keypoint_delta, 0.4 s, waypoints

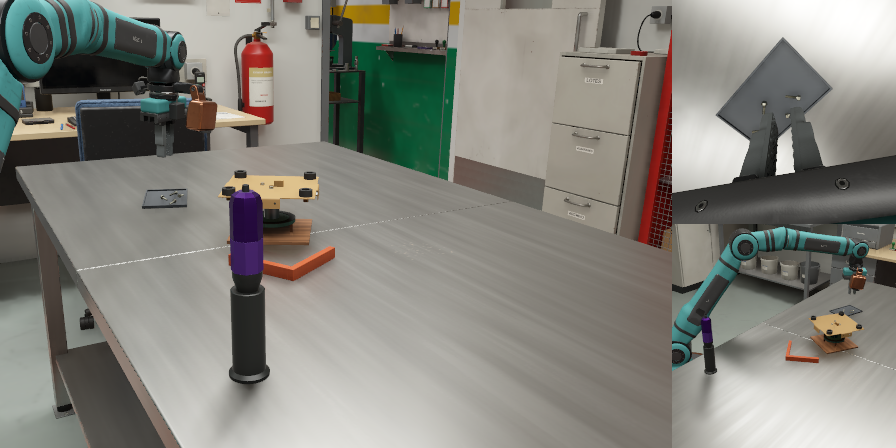R -386 290 1497, -5 100 2, 37 0 93, 14. Base. Camera 398, 1 29 96, 100 -2 0

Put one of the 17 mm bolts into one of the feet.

R476517504578495500544495505 B500500500
